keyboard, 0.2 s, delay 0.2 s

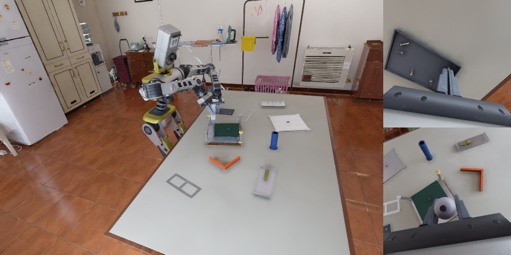R 81 638 1217, 49 82 -29, -51 0 -86, 35. L 139 858 1651, 0 100 1, -100 -1 6, 2. Base. Camera 873, -5 52 85, 100 9 0

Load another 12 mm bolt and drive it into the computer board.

R> f3 x20 L> z2
